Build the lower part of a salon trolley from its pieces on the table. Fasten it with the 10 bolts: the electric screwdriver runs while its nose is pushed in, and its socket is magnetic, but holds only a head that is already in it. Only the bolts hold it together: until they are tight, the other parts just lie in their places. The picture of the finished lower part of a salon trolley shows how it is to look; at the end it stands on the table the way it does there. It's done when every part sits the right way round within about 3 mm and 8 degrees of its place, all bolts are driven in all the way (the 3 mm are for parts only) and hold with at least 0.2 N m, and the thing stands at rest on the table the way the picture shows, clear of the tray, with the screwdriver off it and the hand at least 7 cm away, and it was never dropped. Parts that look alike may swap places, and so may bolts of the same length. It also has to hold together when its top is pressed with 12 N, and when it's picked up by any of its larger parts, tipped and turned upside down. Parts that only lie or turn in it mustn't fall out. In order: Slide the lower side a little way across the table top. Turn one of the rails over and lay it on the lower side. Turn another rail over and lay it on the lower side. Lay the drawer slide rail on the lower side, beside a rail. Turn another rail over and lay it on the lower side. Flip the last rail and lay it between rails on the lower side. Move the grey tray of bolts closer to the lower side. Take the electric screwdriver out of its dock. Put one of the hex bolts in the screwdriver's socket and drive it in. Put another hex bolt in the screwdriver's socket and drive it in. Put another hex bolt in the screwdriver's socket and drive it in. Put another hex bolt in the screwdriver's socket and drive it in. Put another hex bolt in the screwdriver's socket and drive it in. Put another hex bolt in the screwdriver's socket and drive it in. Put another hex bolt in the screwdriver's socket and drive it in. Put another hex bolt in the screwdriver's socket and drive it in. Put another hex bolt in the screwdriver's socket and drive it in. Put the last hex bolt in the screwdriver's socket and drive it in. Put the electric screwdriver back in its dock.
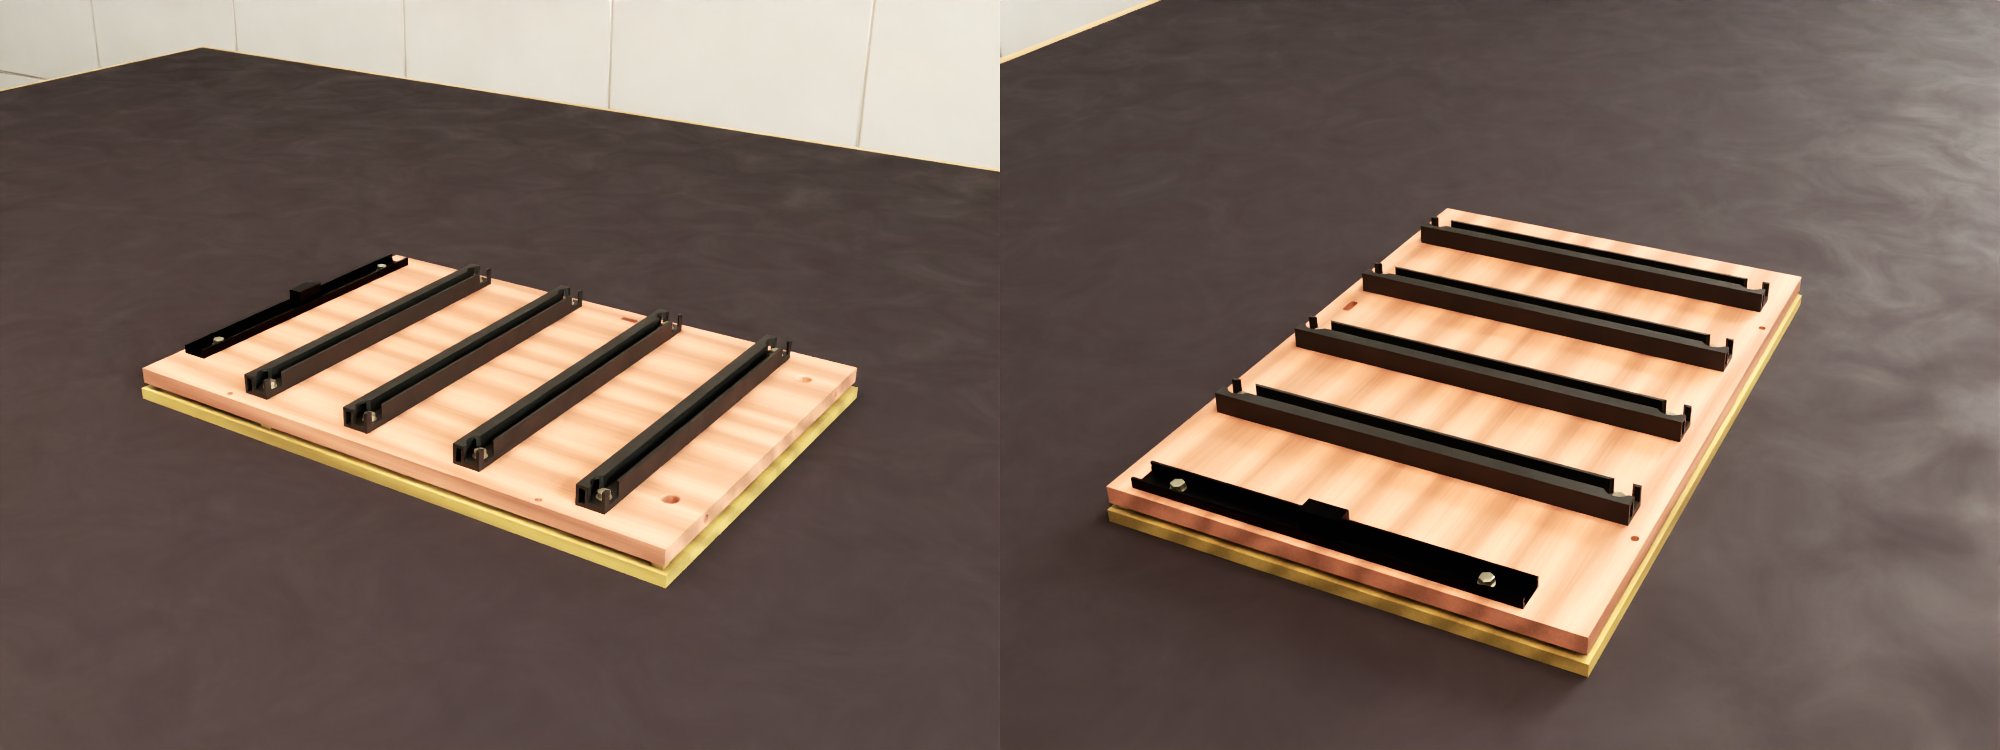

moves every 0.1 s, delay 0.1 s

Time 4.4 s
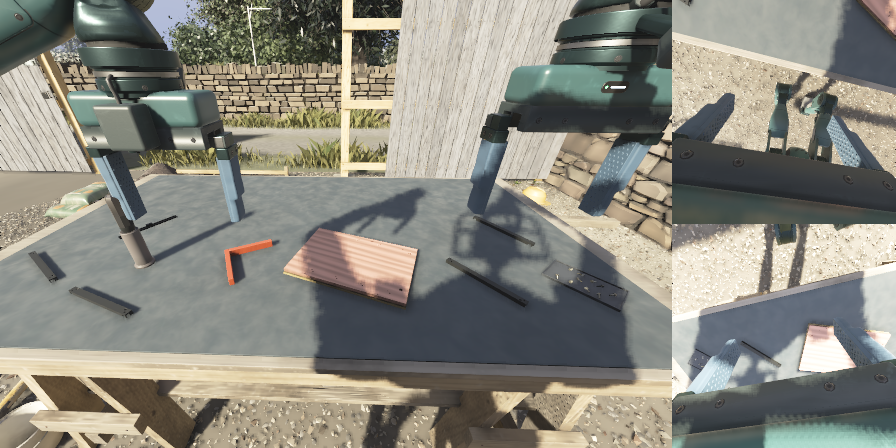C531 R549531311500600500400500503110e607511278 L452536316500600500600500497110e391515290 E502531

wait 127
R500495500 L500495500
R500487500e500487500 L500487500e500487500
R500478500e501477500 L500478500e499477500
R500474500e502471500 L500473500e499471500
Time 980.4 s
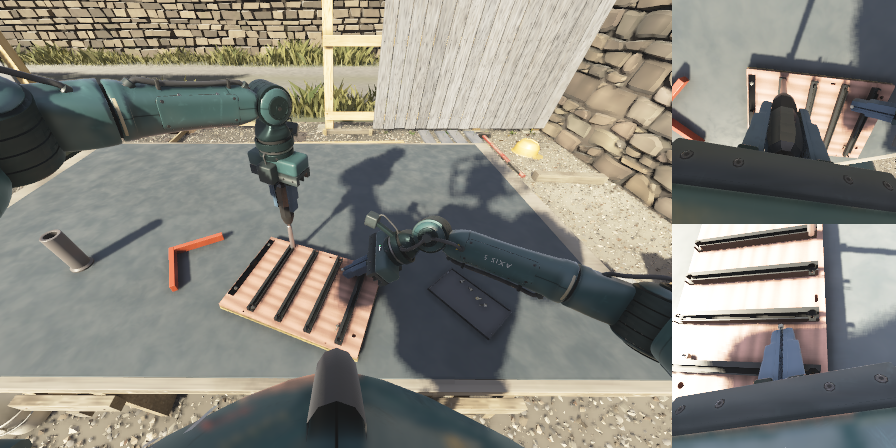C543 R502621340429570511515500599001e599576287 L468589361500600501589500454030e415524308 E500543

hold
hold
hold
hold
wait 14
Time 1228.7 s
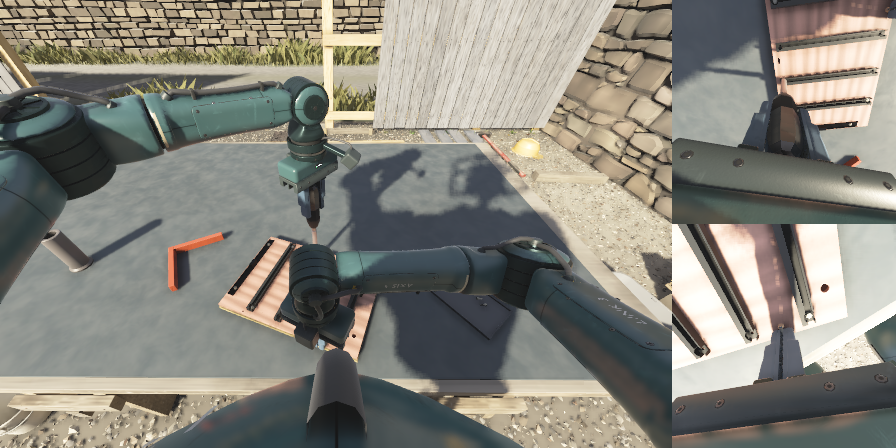C543 R489622300500600500590500456001e563573305 L484587355500600499436499423030e423530311 E500543

R502483506501491503500 L500505500
R503486510502484506500 L500506500
R504492513503478509500
R505496515504474510500
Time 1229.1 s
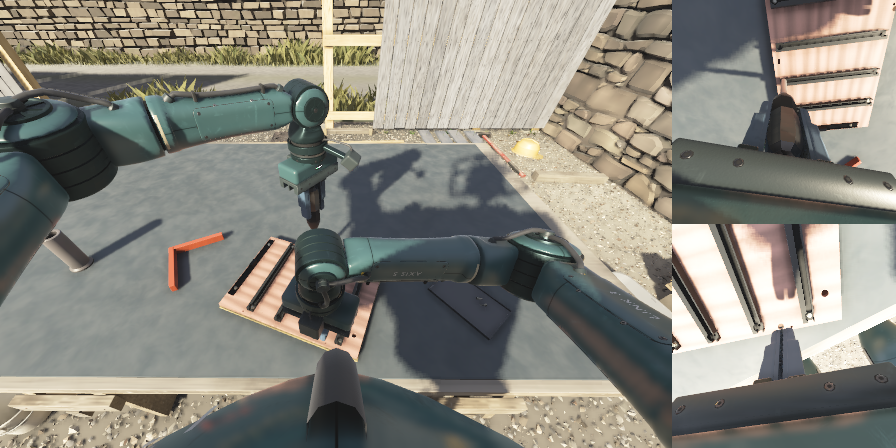C543 R490615303494600502596507471001e569569306 L484588355500600499436499423030e423530311 E500543

R505499517506472511500
R505499517507472511500 L500505500
R505499517508471511500
R505499517509471511500
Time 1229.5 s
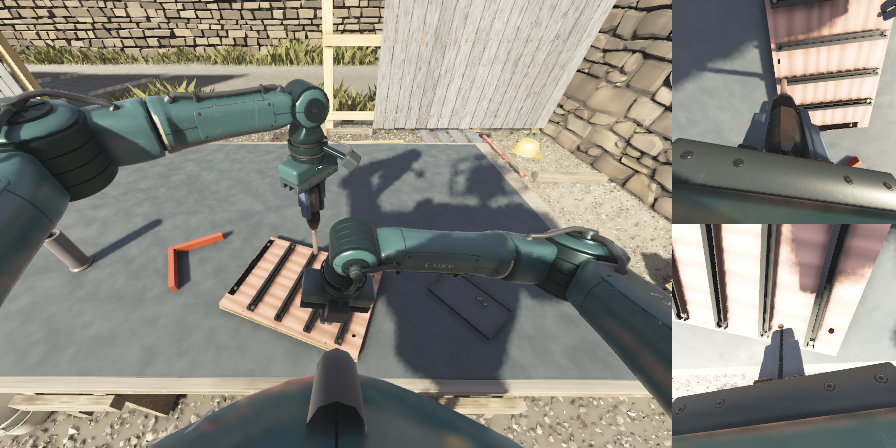C543 R491614309479598504598521506001e578568304 L484588355500600499436499423030e423530312 E500543

R505499518511472511500
R505498517512473510500
R505498517513473510500e523494490
R506498517514474510500
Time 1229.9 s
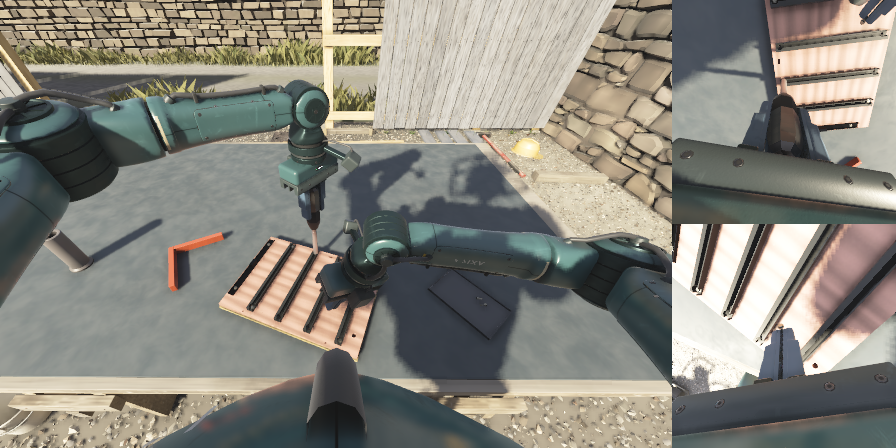C543 R493614316462592506583531547001e588567299 L484588355500600499436499423030e423530312 E500543

R506498518516474510500
R505499517517474509500
R505499517518475509500 L499505500
R506498517518477509500
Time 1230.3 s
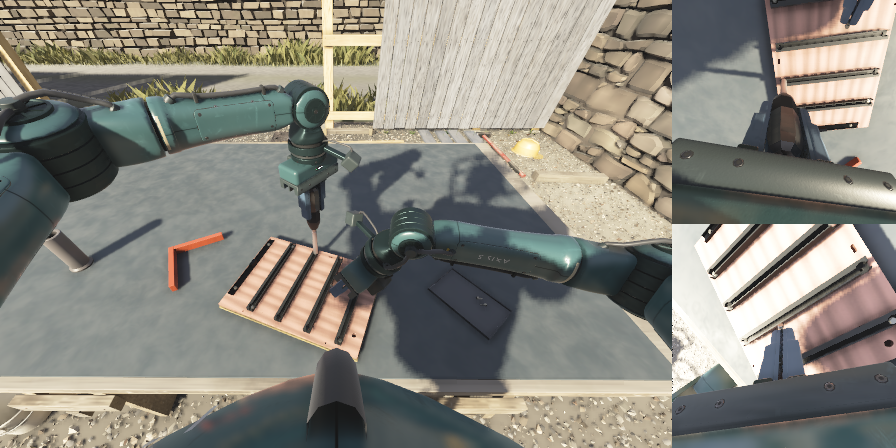C543 R496613323447584509554526580001e596566295 L484588355500600499436499423030e423530312 E500543

R506499515518478509500
R505502514517481508500 L500504500
R503508510513486506500
R502514507509490504500 L500505500
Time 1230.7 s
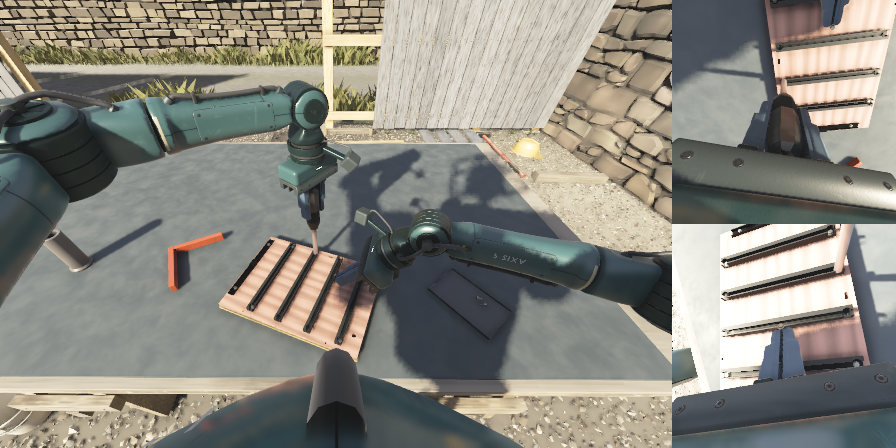C543 R498613329433574510524508597001e601567290 L484588355500600499436500423030e422531311 E500543

R501517504505495502500
R500518501502498500500
R500514500
R500510500
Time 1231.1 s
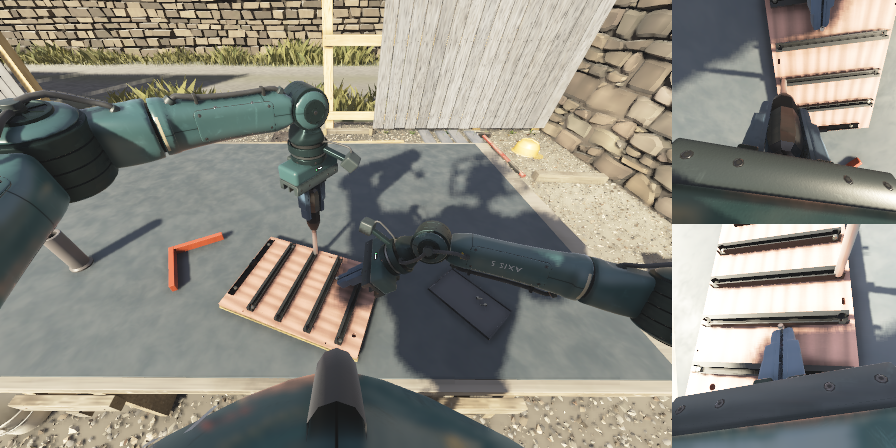C543 R499619331430571510515500599001e601570288 L484588355500600499436499423030e423531312 E500543

R500506500
R500505500
L500505500
hold
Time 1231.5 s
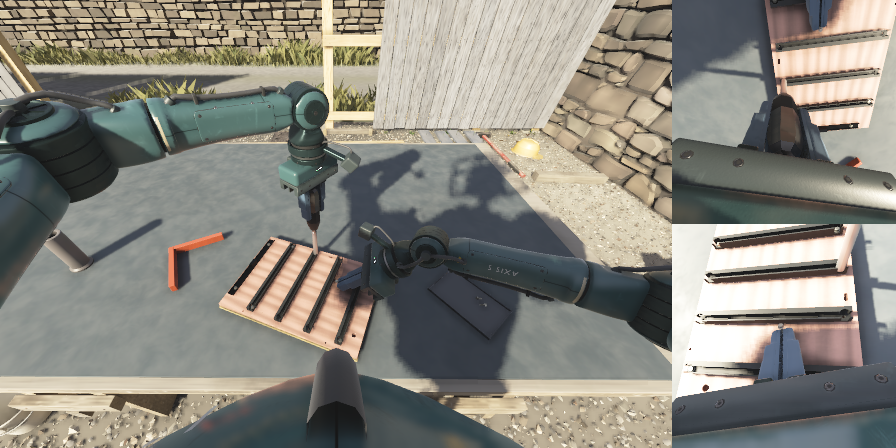C543 R498621331430570511515500599001e601571288 L484588355500600500436500423030e423531312 E500543

hold
L500505500
hold
hold
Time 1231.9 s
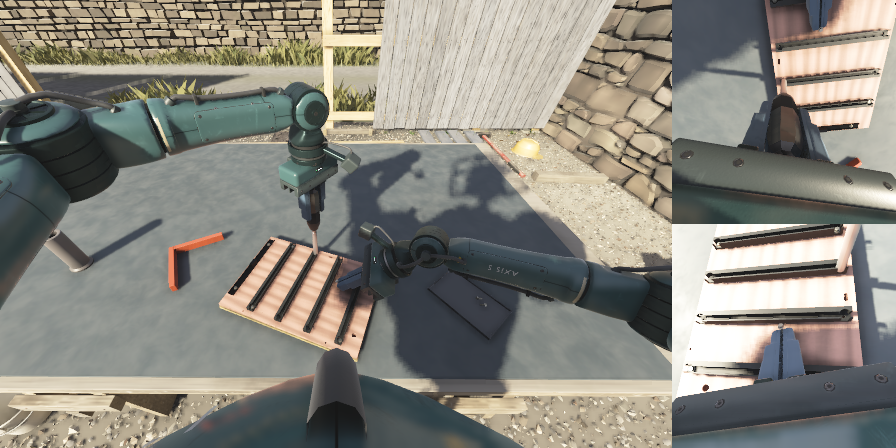C543 R499621331430570511515500599001e601571288 L484588355500600500436500423030e423531312 E500543

hold
hold
hold
hold
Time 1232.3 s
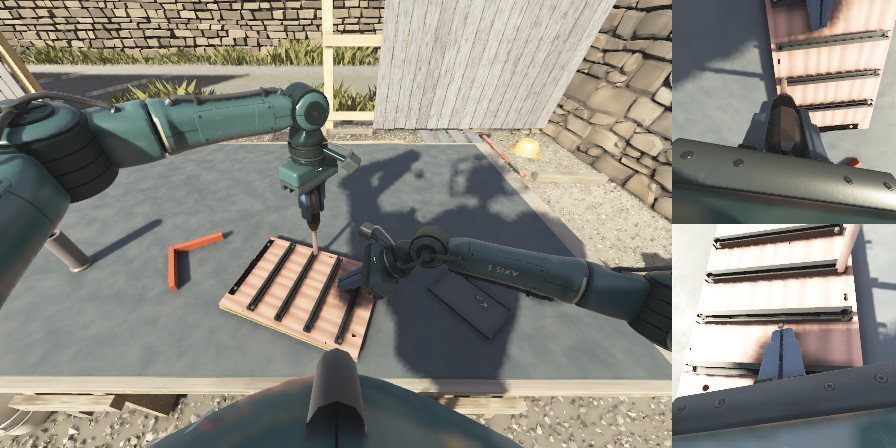C543 R499621331430570511515500599001e601571288 L484588355500600500436500423030e423531312 E500543

hold
hold
hold
hold
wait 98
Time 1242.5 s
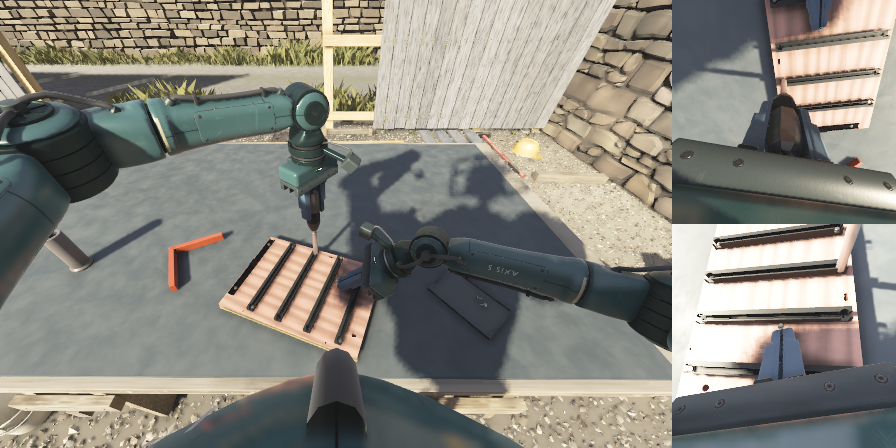C543 R499621331430570511515500599001e601571288 L484588355500600500436500423030e423531312 E500543

hold
hold
hold
hold
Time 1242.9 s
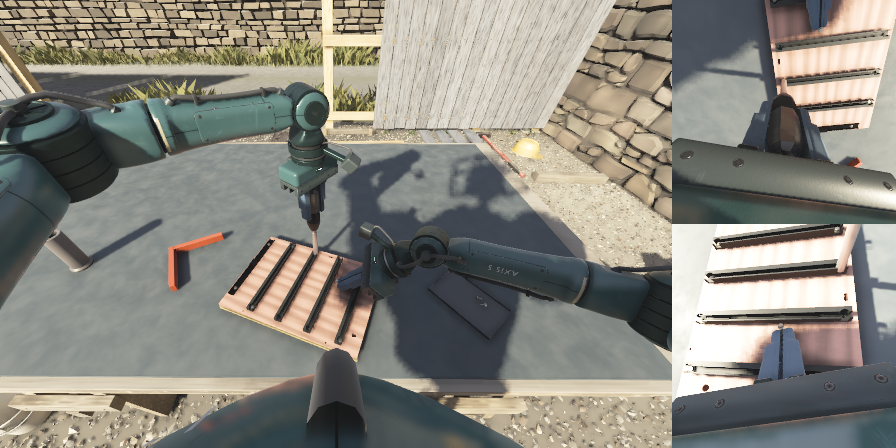C543 R499621331430570511515500599001e601571288 L484588355500600500436500423030e423531312 E500543

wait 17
L500504501
L500502501
L500499500e500496500
L500492500
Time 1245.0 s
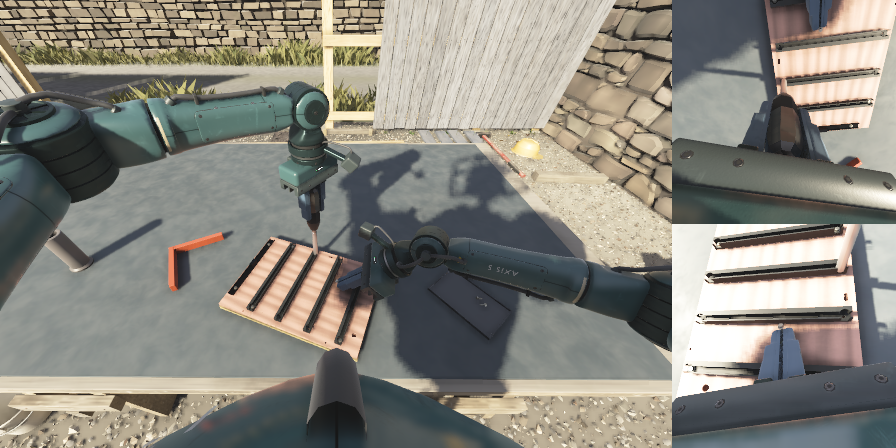C543 R499621331430570511515500599001e601571288 L484588355500600499436499423030e423530312 E500543

L501484498
R501505499 L503472492
R501503499 L506466485
R501498499 L509465477e498479495
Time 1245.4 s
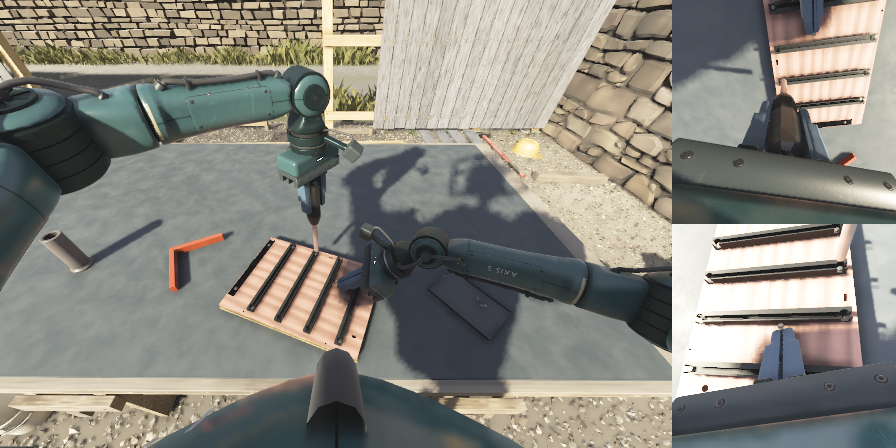C543 R499621331430570511515500599001e601571288 L485579351500600499436500423030e422526311 E500543

R500491498500500501500 L513464469
R498480497501500507500 L515465464
R497472494502500513500 L516466462
R495469490503499521500 L516468462
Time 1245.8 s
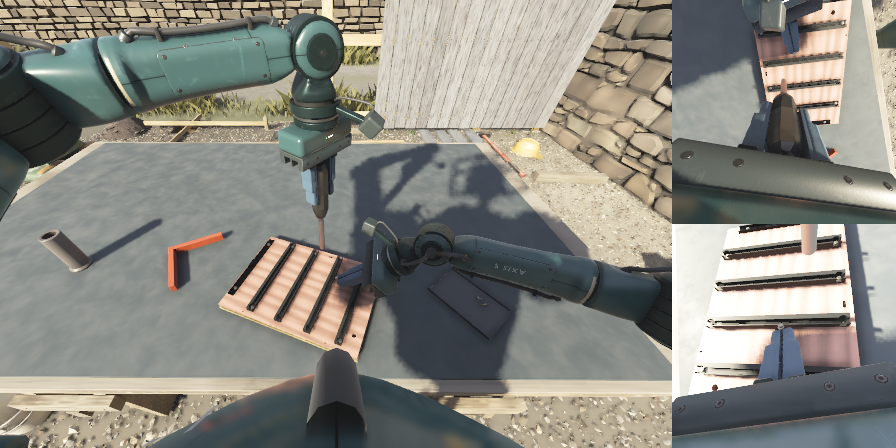C543 R498615330426566511515500599001e603570287 L490566339500600500436500423030e422519309 E500543

R494468488504499527500 L514472465e504481495
R495471489504500528500 L511481472
R497475491503500525500 L508491480
R498483494502500517500 L504503489
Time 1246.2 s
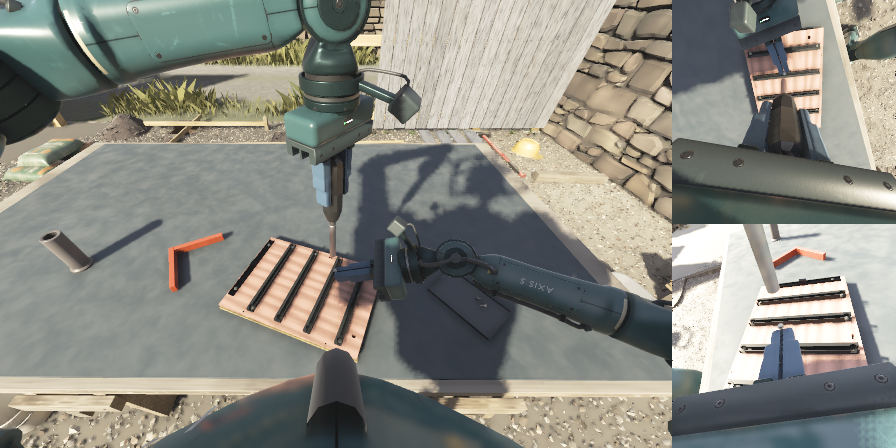C543 R496603326407535513514500599001e608576277 L495557326500600500436500423030e423512307 E500543

R498490496502500511500 L502508496
L500509499
L500506500
hold
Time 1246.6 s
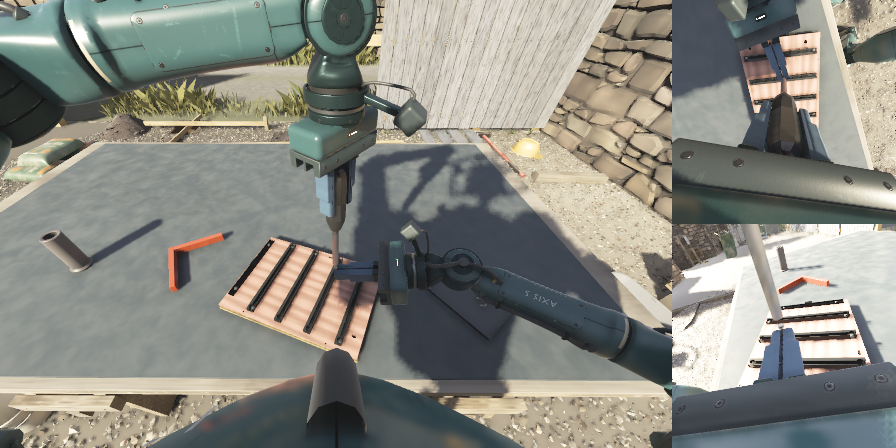C543 R496600324404522514514500599001e608582270 L496559324500600499436500423030e423513307 E500543

R500500500
hold
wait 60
L500500500
L500502500
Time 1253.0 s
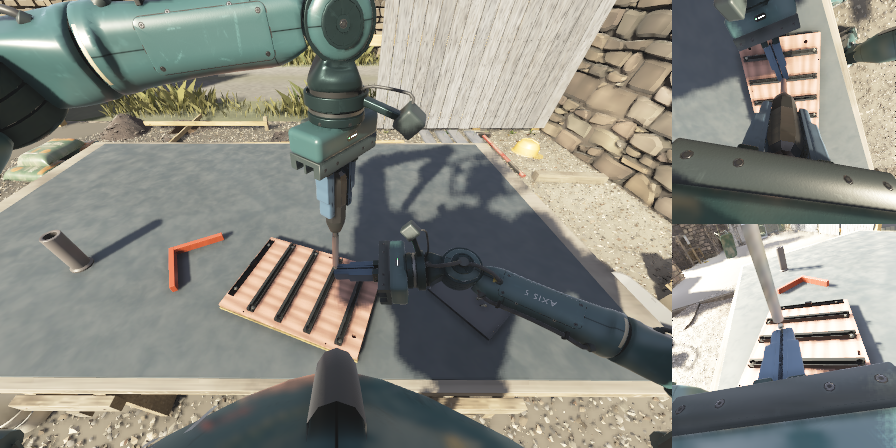C543 R496600324404522514514500599001e608582271 L496560324500600499436500423030e423513307 E500543

L500503500
L500503500
L500503500500506500500
L500502500500512500500
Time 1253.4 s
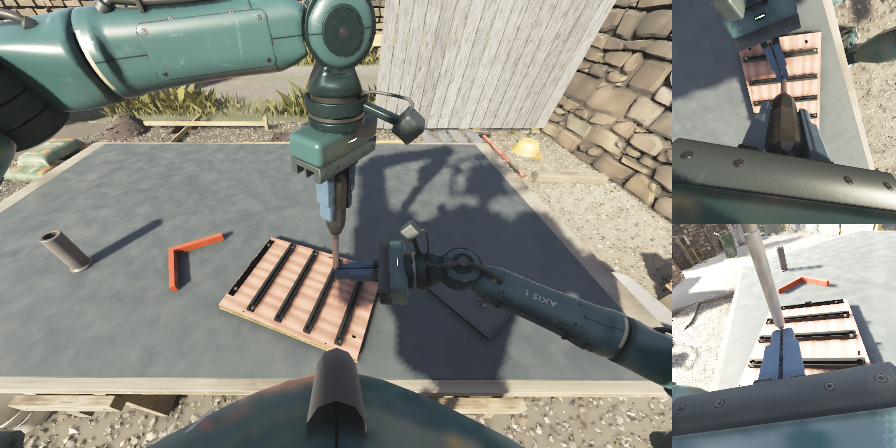C543 R496600324404522514514500599001e608582271 L496561324500600499435500424030e423514308 E500543

L500501500500516500500e500501500
L500500500500516500500
L500500500500505500500
L500500500500491500500
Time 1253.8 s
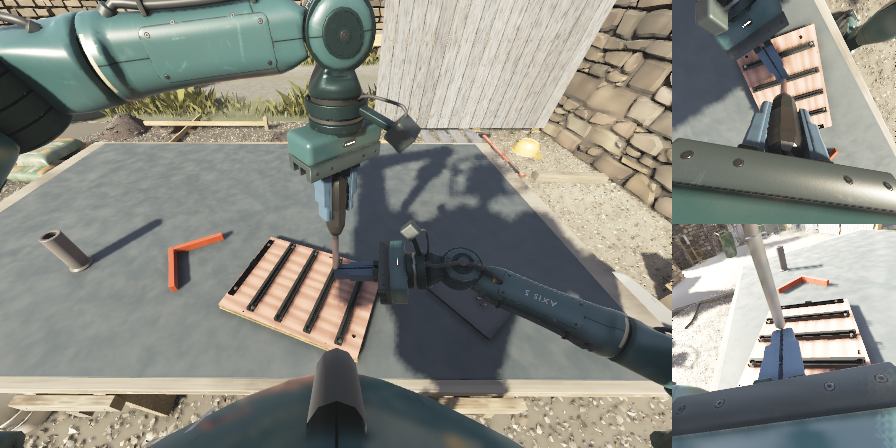C543 R496600324404522514514500599001e608582271 L496562324500600499421500438030e423515308 E500543

L500500500500482500500
L500500500500481500500
L500500500500481500500
L500500500500481500500e499494498
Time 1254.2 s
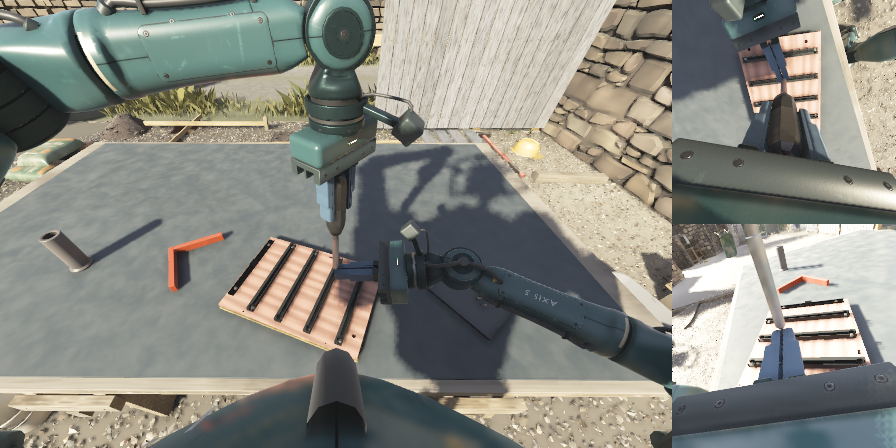C543 R496600324404523514514500599001e608582271 L496562324500600499440500420030e423514308 E500543

L500500500500480500500
L500500500500481500500
R500499500 L500501500500481500500
L500500500500481500500
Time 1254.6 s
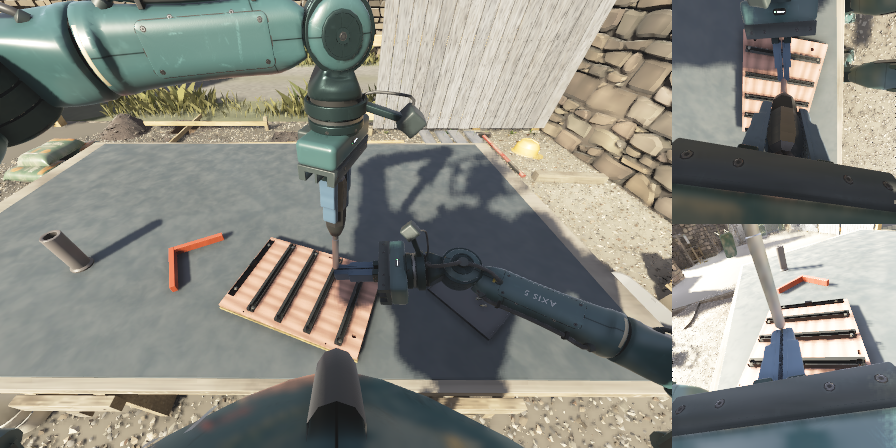C543 R496600324404523514514500599001e608582271 L496562324500600500465500406030e423512307 E500543

L500500500500481500500
L500500500500481500500e501494497
L500500500500481500500
L500500500500481500500
